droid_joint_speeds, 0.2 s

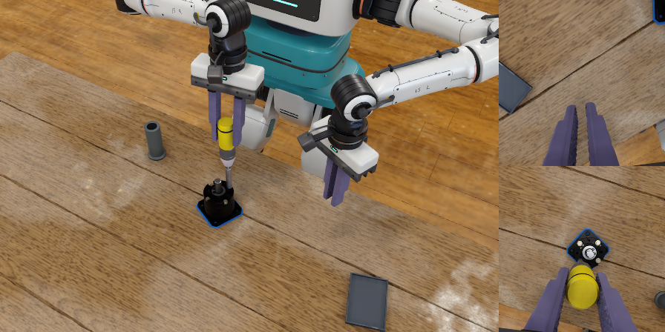R joints 98 1 -79 77 89 -100 68, 470 57 226, 11 2 -99, 15 -99 0, 34. L joints 116 57 -117 106 102 -82 -159, 444 291 148, 0 0 -100, -42 -91 0, 12. Torso joints 306. Base. Camera 1085 457 945, -58 -33 -74, -49 87 0

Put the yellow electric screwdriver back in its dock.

[0.10, -0.03, 0.09, -0.08, 0.07, -0.11, -0.03, 0.81, -0.01, 0.00, 0.00, -0.01, 0.00, 0.01, -0.01, 0.91, 0.001, 0.000, 0.000, 0.00]
